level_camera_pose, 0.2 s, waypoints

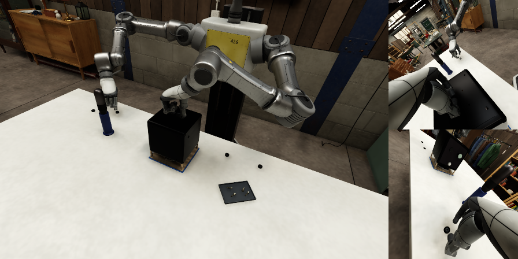R -369 568 873, 0 100 0, 34 0 -94, 15, tips 16 29 122, 18 73 124, 7 47 80, -11 44 72. L -38 408 591, 3 100 2, 91 -2 -42, 0, tips 18 -43 122, 20 -60 122, 7 -49 68, -11 -47 60. Base. Camera 599, 4 62 79, 100 -7 0
R408642468500600500534500406015t500500500i500500500m500500500r500500500 L490602398503600502591498458000t500500500i500500500m500500500r500500500 B500500500

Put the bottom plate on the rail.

L490602398501600502590500457000t501491497i500506498
